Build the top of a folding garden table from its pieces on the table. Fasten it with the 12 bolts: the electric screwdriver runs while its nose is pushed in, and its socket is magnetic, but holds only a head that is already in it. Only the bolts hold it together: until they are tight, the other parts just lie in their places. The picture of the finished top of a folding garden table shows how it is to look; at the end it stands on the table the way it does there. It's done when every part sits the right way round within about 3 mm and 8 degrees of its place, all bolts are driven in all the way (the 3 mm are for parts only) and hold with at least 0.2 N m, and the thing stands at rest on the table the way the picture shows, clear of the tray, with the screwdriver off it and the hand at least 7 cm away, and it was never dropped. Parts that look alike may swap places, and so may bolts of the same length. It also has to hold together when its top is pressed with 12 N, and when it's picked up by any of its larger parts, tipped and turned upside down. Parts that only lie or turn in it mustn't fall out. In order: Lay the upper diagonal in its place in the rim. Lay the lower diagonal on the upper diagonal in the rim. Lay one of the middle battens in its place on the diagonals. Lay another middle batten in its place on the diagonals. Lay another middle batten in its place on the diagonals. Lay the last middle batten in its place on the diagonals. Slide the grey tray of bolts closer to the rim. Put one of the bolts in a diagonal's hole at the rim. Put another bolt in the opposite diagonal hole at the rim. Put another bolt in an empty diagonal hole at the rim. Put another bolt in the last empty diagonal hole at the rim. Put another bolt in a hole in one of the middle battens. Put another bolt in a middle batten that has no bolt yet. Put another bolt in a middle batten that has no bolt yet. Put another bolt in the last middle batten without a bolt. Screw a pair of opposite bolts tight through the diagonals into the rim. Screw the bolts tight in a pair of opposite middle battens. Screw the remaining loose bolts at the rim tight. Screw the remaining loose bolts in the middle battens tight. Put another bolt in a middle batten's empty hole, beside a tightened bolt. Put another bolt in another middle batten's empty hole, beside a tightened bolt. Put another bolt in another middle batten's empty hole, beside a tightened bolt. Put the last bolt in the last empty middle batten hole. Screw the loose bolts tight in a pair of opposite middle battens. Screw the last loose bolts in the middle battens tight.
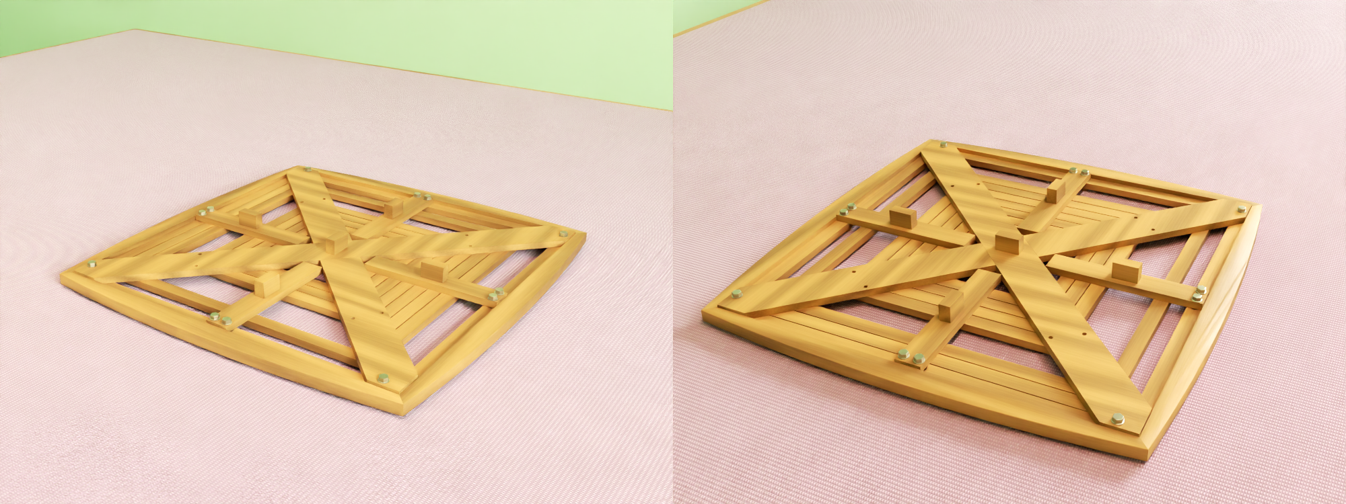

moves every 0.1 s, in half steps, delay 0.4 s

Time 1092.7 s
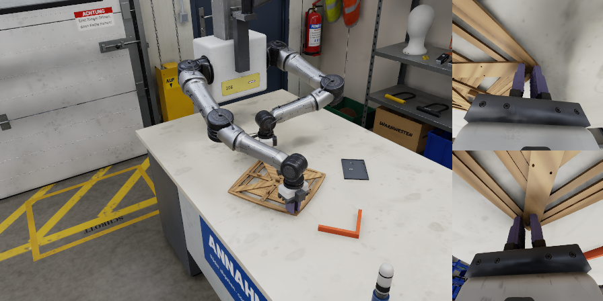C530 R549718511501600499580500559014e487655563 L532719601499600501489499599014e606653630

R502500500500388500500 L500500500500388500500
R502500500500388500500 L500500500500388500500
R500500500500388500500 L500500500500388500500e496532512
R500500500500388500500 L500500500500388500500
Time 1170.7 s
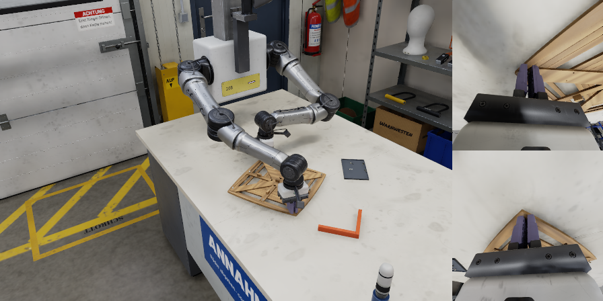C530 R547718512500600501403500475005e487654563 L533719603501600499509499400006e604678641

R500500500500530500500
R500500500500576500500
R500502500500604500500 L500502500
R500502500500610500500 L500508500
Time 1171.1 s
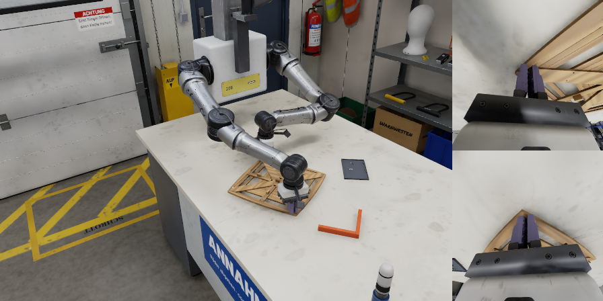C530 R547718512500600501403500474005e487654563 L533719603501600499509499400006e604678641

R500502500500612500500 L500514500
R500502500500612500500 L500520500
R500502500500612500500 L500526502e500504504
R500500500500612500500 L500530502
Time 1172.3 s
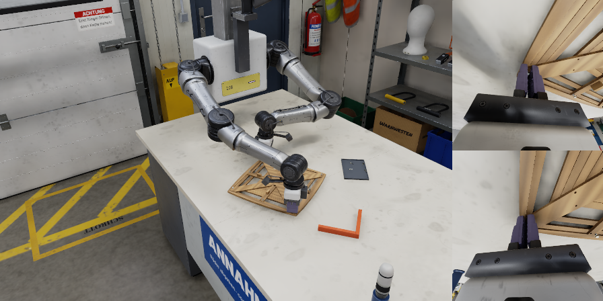C530 R549718512501600500535500594005e487655563 L533719603500600499466499406006e606674639

R500500500500612500500 L500532502500606500500
R500500502500612500500 L500532502500608500500
R500500502498612500500 L500532502500608500500e496480488
R500500502500612500500 L500532500500608500500
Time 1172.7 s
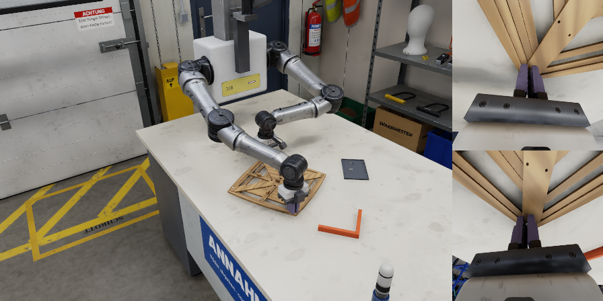C530 R549719511501600499594500534005e487655563 L533719602499600499409499459006e607665635

R500500502500612500500 L498532502500608500500
R500500502500612500500 L498532502500608500500
R500500502500582498500 L498532502500580500500
R500500502500536498514 L498532502500538500500
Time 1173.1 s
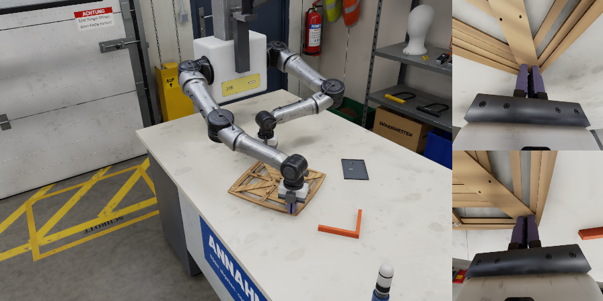C530 R548719511499600499587500451005e487656563 L533719602499600499407499536006e607657632

R500500500500508500509 L498528502e494506498
R500498500 L498520502
L498510500
L498502500500500500515
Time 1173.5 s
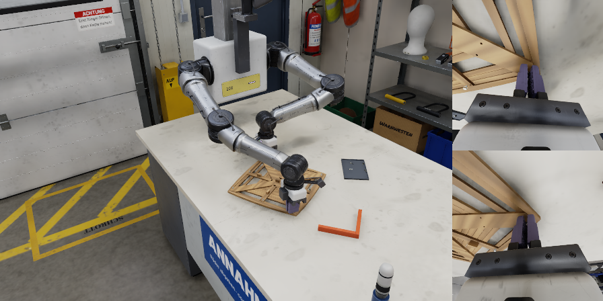C530 R547719511499600500527500404005e486656563 L532719601499600500456499590006e606652630

R498500500500470500500 L498498500500500500508
R500500500500424500500
R500500500500396500500
R500500500500388500500
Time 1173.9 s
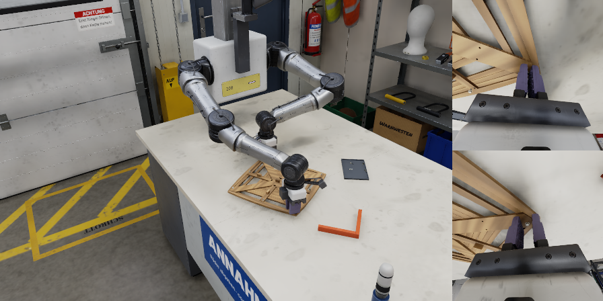C530 R548718511499600500526500403015e487656564 L532719601499600500457499591006e606651630

R500502500500388500500 L500500500
R500502500500388500500 L500498500
R500502500502388500500
R500500500502388500500
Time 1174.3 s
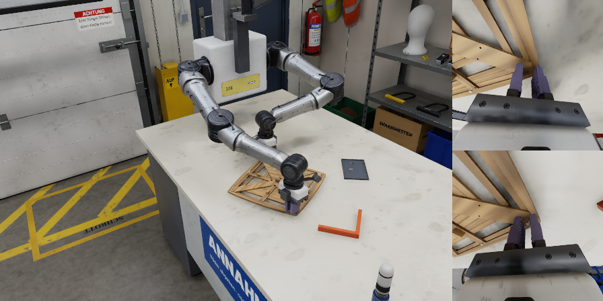C530 R548718511499600499575500434014e487656563 L532719601499600500457499590018e606651630

R500500502500388500500
R500502500500388500500
R500502500500388500500
R500500500500388498500 L500500500
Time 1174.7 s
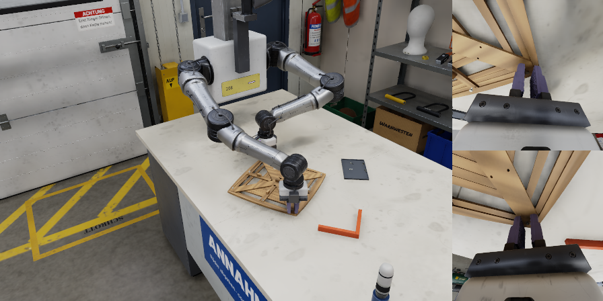C530 R548718511500600499600500503014e487655563 L532719601499600500458499591014e606650630

R500500500500388500500
R500500500500388500500
R500500500500388500500
R500502500500388500500
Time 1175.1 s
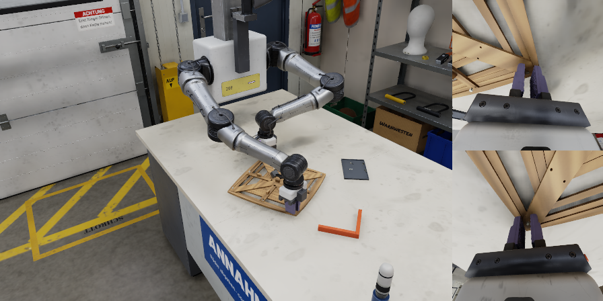C530 R549718511501600500564500577014e487655563 L532719601499600500457499591014e606650630

R500502500500388500500
R500500500500388500500
R500500500500388500500
R500500500500386500500
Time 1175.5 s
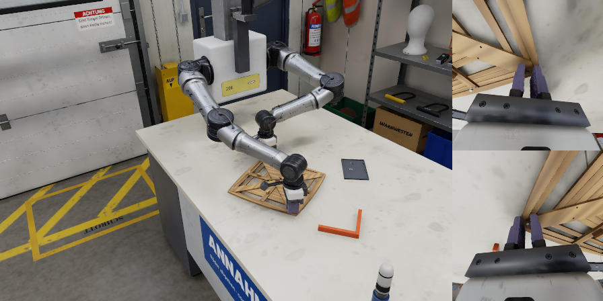C530 R549718512501600500483500599014e486655563 L532718601499600500457499591014e606650629

R500500500500388500500
R500500500500388500500
R500500500500418500500
R500500500500464500500
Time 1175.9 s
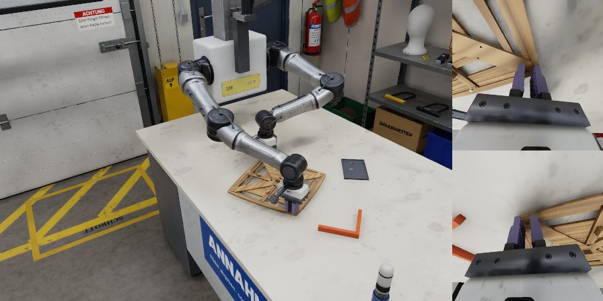C530 R548718513501600501415500552014e487654563 L532718601499600500457499591014e606650629

hold
hold
hold
hold
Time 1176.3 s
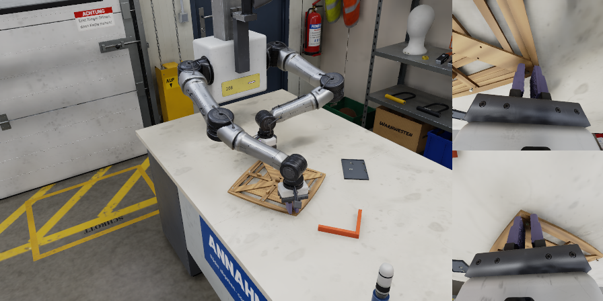C530 R547718512500600501402500478014e487654563 L532719601499600500457499591014e606650630

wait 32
R500500500500510500500 L500500500500490500500
R500500500500538500500 L500500500500462500500
R500500500500562500500 L500500500500436500500
R500500500502570500500 L500502500500418500500
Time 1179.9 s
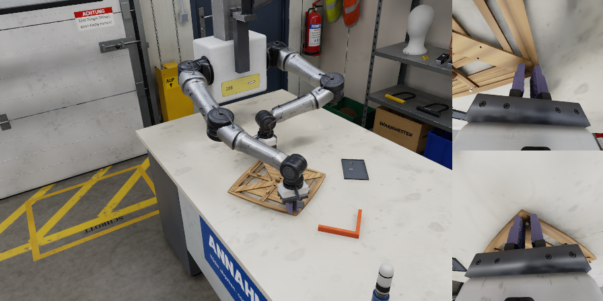C530 R547718512500600501403500475014e487654563 L532719601499600500457499591014e606650630

R500500500502560500492 L500502500500410500500e502520508
R500500500500532500500 L500500500500408500500
R500500500 L500500500500410500500
L500502500500410500500
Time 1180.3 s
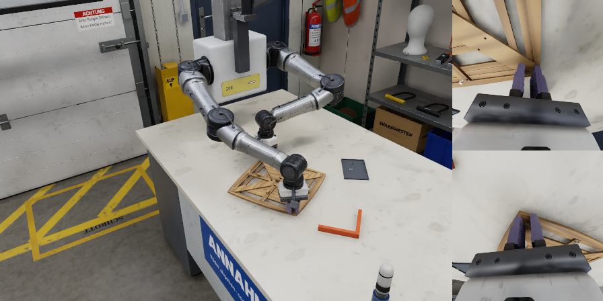C530 R548718513500600501400500501014e487654563 L532718601499600500435499576014e607653630

R500502500500518500500 L500502500500410502500e502524510
R500502500500562500500 L500500500500410502500
R500502500500598500500 L500500500500408500500
R500502500500610500500 L500500502500408500500
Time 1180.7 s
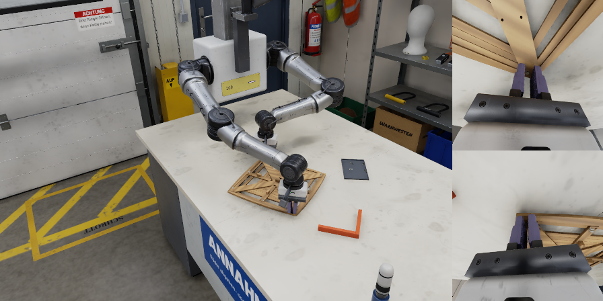C530 R548718513501600502404500528005e487654563 L533719601499600499402499517014e607658632

R500502500500612500500 L500500500500410500500e498526510
R500502500500612500500 L500502500500420500500
R500502500500612500500 L500502500500440500492
R500502500500612500500 L500500500500470500500
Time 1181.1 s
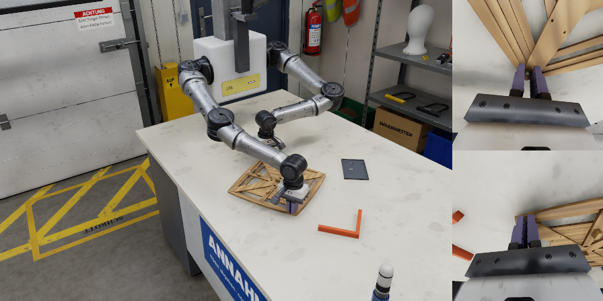C530 R548718513501600501424500565005e487654563 L533719602499600498413499450014e607664635

R500502500500612500500
R500502500500612500500 L500500500
R500502500500612500500 L500500500500518500500
R500502500500612500500 L500502500500562500500
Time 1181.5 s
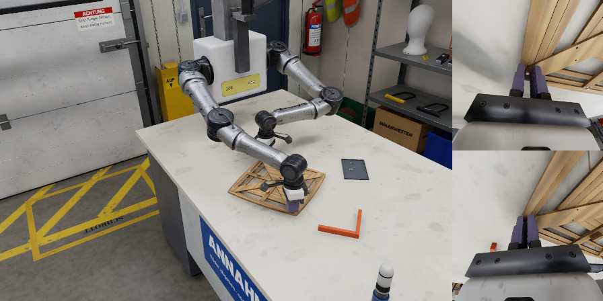C530 R549718512502600500499500600005e486655563 L533719603500600498456499410014e607669637

R500502500500612500500 L500502500500598500500e504464486
R500500500500612500500 L500502500500610500500
R500500502500612500500 L500502500500612500500
R500500502500612500500 L500500502500612500500
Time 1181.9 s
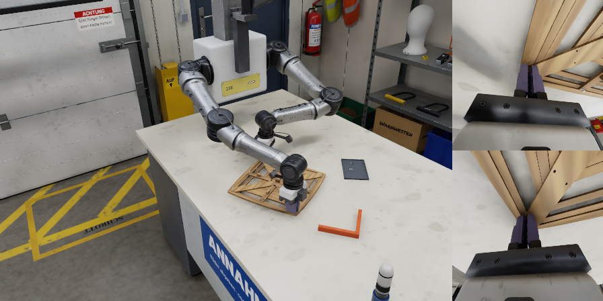C530 R549718511501600499575499566005e486655563 L533719603500600498454499411005e607669637

R500500500500612500500 L500500502500614498500e498462484
R500500500500612500500 L500500500500612498500
R500500502500612500500 L500500500500612500500
R500500502500612500500 L500500502500612500500
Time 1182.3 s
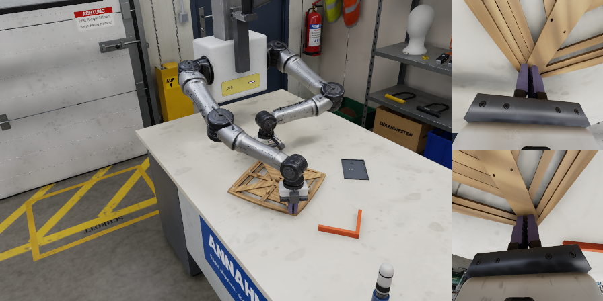C530 R548719511500600499597499477005e486655563 L533719602499600499402498480005e607661633

R500500500502612500500e502510504 L500500502500612500500e496468488
R500500500502612500500 L500500500500612500500
R500500500500596500500 L500500500500612500500
R500500500500552500500 L500500500500612500500
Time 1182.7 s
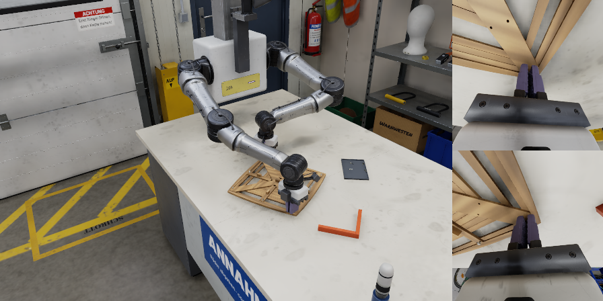C530 R548719511499600499555499417005e487656563 L533719601498600500415499553005e607655631

R498500500500514500514 L500500500500612500500e492470490
R498500500500502500509 L500500500500612500500
R500498500500500500500 L500500500500612500500
L500500500498612500500
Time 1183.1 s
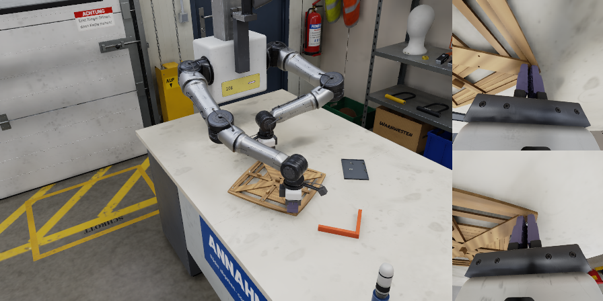C530 R547719512499600500474500403005e487657564 L532719602499600501495499600005e606648628

R500500500500482500500 L500500498498612500500
R500500500500438500500 L500500498500614500500e490474490
R498500500500402500500 L500500498500612500500
R498500500500390500500 L500500500500612500500
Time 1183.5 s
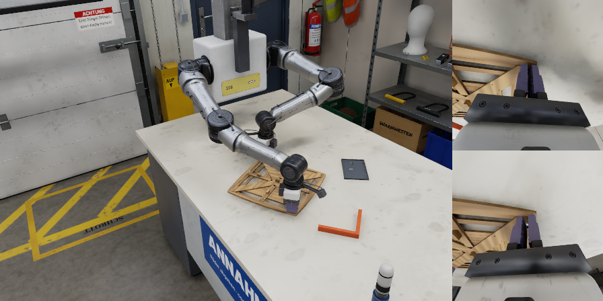C530 R547718512499600500471500404012e487657564 L531719602500600502564498577005e604643627

R500498500500388500500 L500500500500594500500
R502500500500388500500 L500500500500552500500
R502500500500388500500 L500500500500514500514
R500500500500386500500 L500500500500502500509
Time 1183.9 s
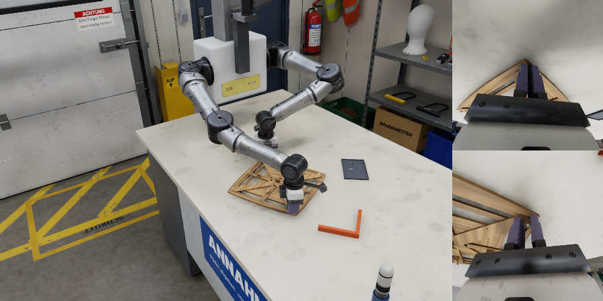C530 R547719511499600500513500401014e486657563 L532719603501600501600499502006e603638625

R500500500500388500500 L500498500e498492498
R500500500500388500500e500494500
R500500500500388500500 L500498500500482500500
R500500500500388500500 L500500500500438500500
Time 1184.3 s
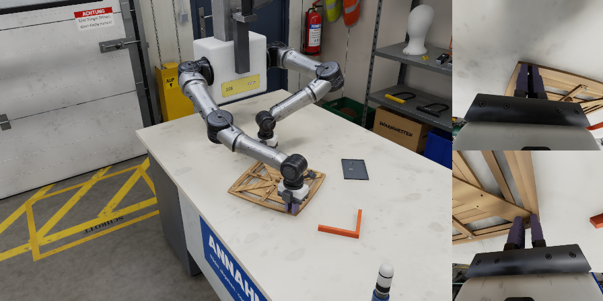C530 R548718511500600499584500445014e486657563 L532719603502600501591499459005e602636625

R500504502500388500500 L500504502500402500500
R500498500500388500500 L498500502500390500500
R500500498500388500500 L500500500500388500500
R500500498500388500500 L500500498500388500500
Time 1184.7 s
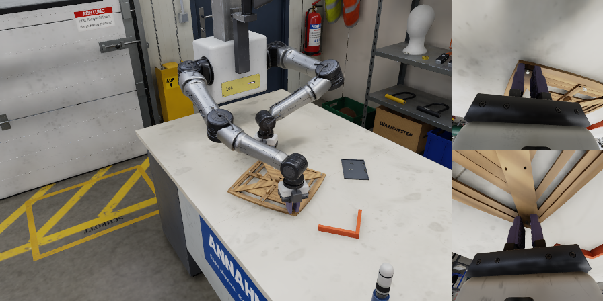C530 R549718511501600499596500527014e486655563 L532719603502600501593499464014e601635624

R500500500500388500500 L500500500500388500500
R500500502500388500500 L500500500500386500500
R500500500500388500500 L500500500500388498500e504520506
R500500500500388500500 L500500500500388498500
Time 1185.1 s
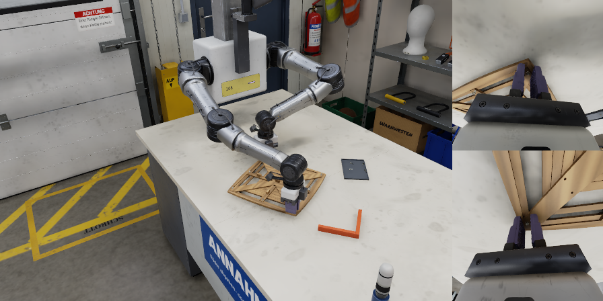C530 R549718512501600500542500591014e486655563 L531719603501600502591499541014e603640626

R500500500500388500500 L500500500500388500500
R500500500502388500500 L500502502500388500500e506526510
R500498500502404500500 L500500500500388500500
R500500500500448500500 L500500498500388500500
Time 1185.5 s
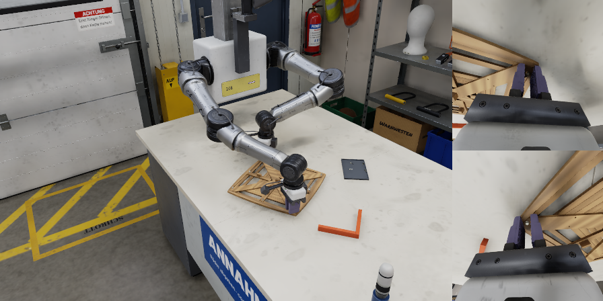C530 R549718513501600501460500592014e486655563 L531719602500600502529498596014e605645628

L500500500500386500500e504526510
L498500500500388500500
L500500500500388500500
L502500500500388500500
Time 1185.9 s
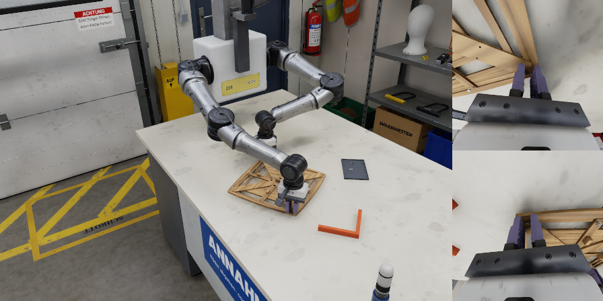C530 R548718513501600502405500530014e487654563 L532719601499600501438499578014e606653630

L500502500500388500500e502530512
L500502500500388500500
L500500500500388500500
L498500500500388500500e498534512
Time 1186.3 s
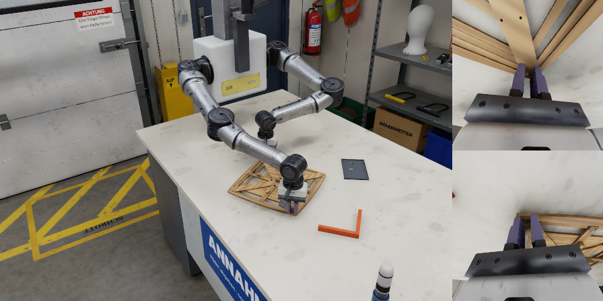C530 R548718513500600502404500528014e487654563 L533719602499600499400499504014e607660633

L498500500500404500500
L500500500500450500500
L500500500500486500500
hold
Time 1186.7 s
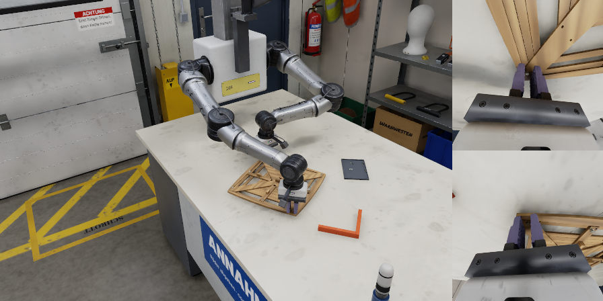C530 R548718513500600502404500528014e487654563 L533719602500600499432499427014e607667636

L500500500
hold
hold
hold
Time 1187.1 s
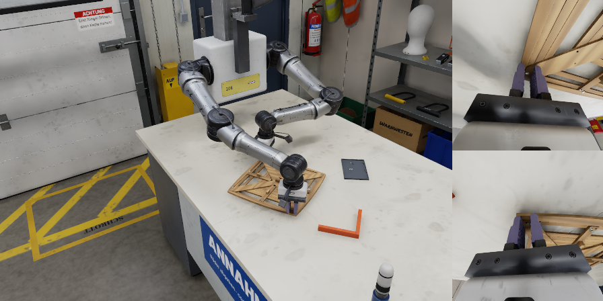C530 R548718513500600502404500528014e487654563 L533719603500600499460499409014e607669637

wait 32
L500500500500506500500
L500500500500532498500
R498500500500502500486 L502502500500554498486
L502502498500540500500
L500500500
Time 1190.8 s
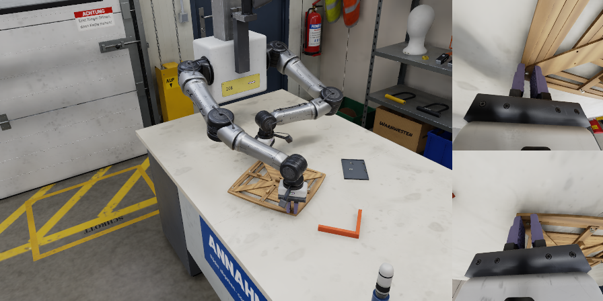C530 R548718513500600502404500528014e487654563 L533719603500600499459499409014e607669637

hold
hold
hold
hold
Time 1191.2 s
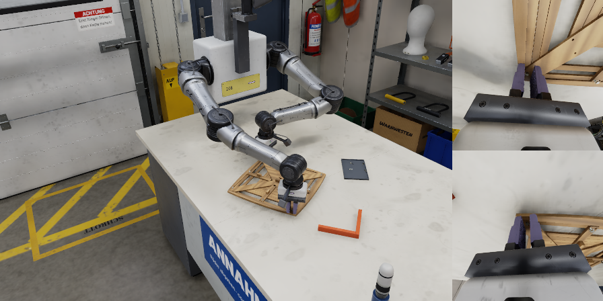C530 R548718513500600502404500529007e486654563 L534719602500600499435499424014e607667636

hold
hold
hold
hold
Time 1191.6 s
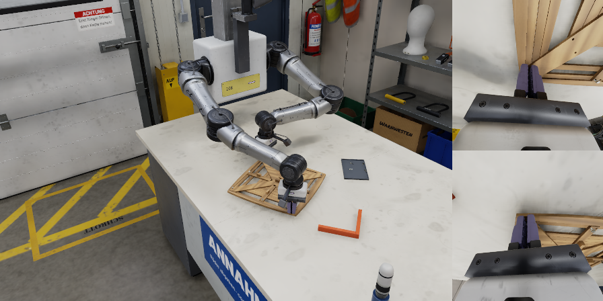C530 R548718513500600502404500529004e486654563 L534719602500600499435499424005e607667636

hold
R500502500 L500502500
R500508502 L500506500
R498514502 L500512500
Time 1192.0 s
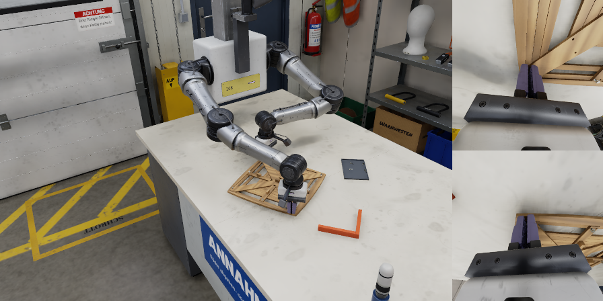C530 R548718513500600502404500529004e486654563 L534719602500600499435499424005e607667636

R498522502 L500518502
R498526504 L500524502
R498534504 L500528504e498508504
R496538504498508500500 L500532504500506500500
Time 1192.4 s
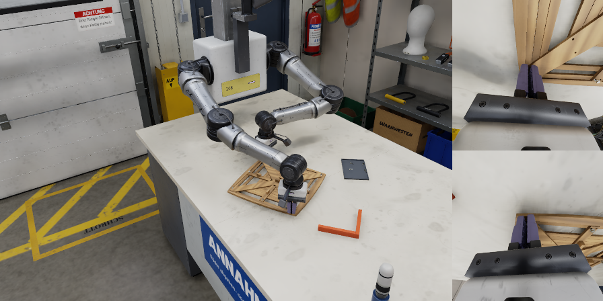C530 R548719513500600502404500529004e486655563 L534719602500600499435499424005e607667636

R496540504498544500500 L500534504500544500500
R496538504500584500500 L500534504500584500500
R498538506500604500500 L500534504500602500500e498480488
R498538506498608500500 L500534504500606498500
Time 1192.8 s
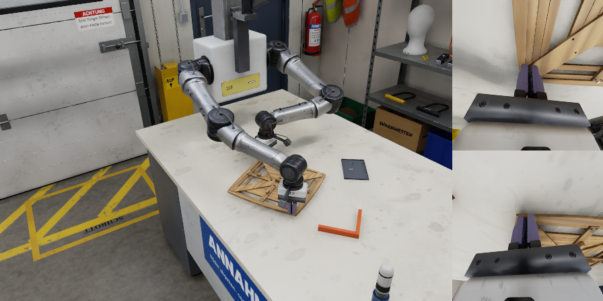C530 R548719513500600502405500530004e487654563 L534719602500600498435499424005e607666636

R498540506498608500500 L500534504500608498500
R498540506500608500500 L500534506500608500500
R498540504500606500500 L502534506500606500500
R498540504498608500500 L502534508500606500500e494482490
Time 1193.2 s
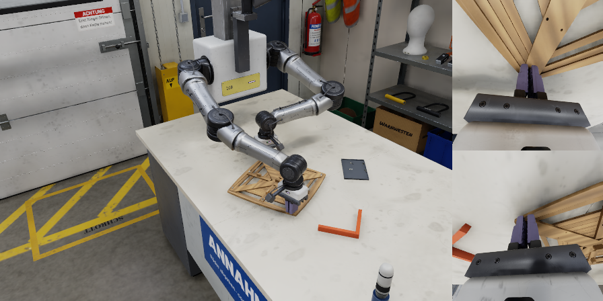C530 R548719512501600501439499579005e486655563 L533719602499600499403499475005e607661634

R498540504498608500500 L504534508500606498500
R496540504500608500500 L506534508500608498500
R496540504500608500500 L506534508500608498500
R496540506498608500500 L508534506500606498500
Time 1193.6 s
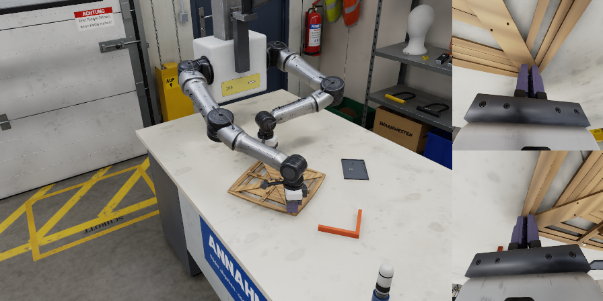C530 R549719512501600501514499599005e487655563 L532719601498600499415499552005e607655631

R494540508498606500500 L510534506500606498500e492488492
R494540508500600500500 L510534504500598498500
R496540510502564500500 L510534502500562498500
R496538510500524500500 L508532500500524500500
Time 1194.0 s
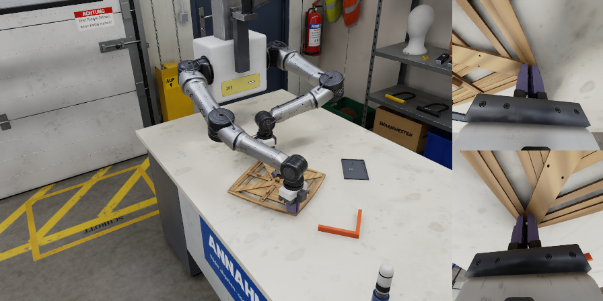C530 R549719511501600500581499559005e487655564 L531719601498600501478499598005e605648629

R498530510 L508526500
R498520510 L508518500
R500510508 L508508498
R500502508502500500515 L508502498498500498514
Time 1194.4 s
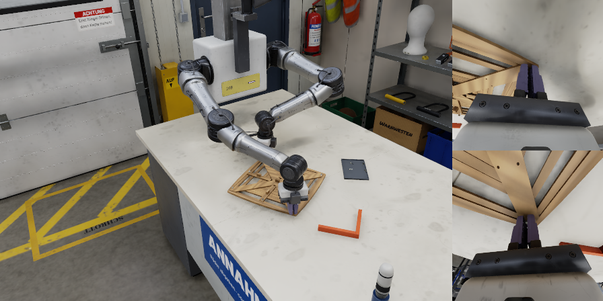C530 R548719510501600499600499506005e487655564 L531719602499600502534498594005e604643627

R500500508502500500509 L508500498498500498509
R502500506
hold
L500502498500500500500
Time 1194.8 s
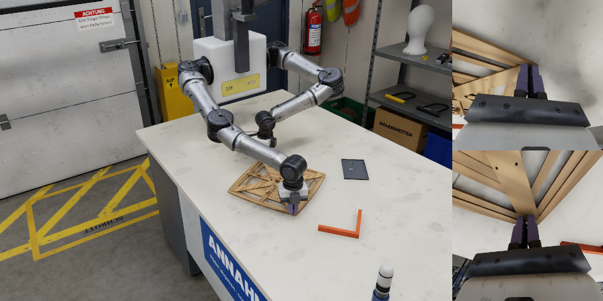C530 R548719510501600499600499505005e487656563 L531719602499600502535498594005e604643627

hold
hold
hold
hold
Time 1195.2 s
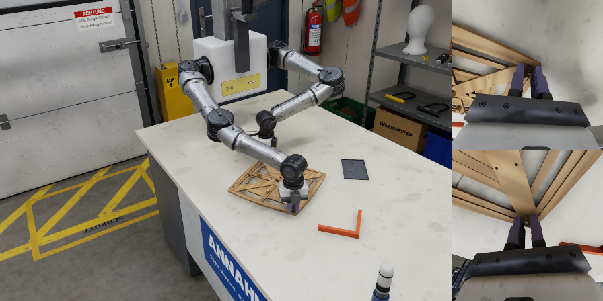C530 R549718511501600499600499505014e486655563 L532719602499600501535499594014e605643627

R500500500 L500500500
R500498500 L500498500
hold
R500500500
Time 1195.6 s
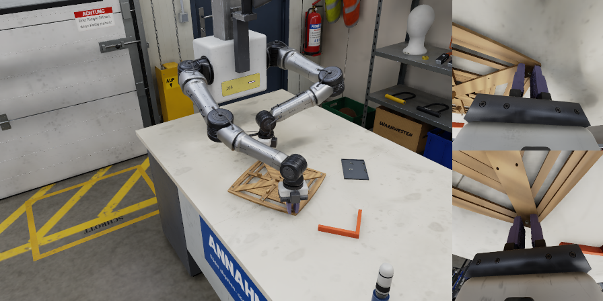C530 R548718511501600499600499505014e486655563 L532719602499600502535499594014e604643627

hold
hold
hold
hold
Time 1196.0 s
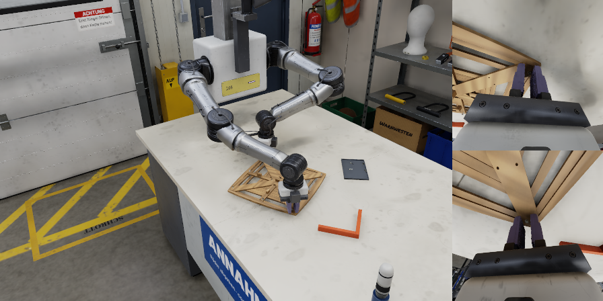C530 R548718511501600499600499505014e486655563 L532719602499600502535499594014e605643627

hold
hold
hold
hold
